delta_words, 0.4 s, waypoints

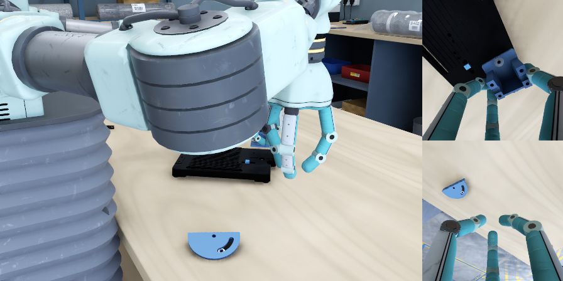R 117 238 557, 0 100 0, 61 0 -79, 26, tips 0 -21 147, 18 11 146, -18 11 146. L 135 363 1005, 3 100 1, 15 -2 99, 34, tips 0 61 146, 5 -4 145, -6 -4 145. Base. Camera 438, 0 34 94, 100 1 0

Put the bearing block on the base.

R right 2 near 4 tipaway 0 open 1i500500499m501500500 L down 11 near 1 tipaway 0 close 15t500475498i488515489m511517489 B500500500
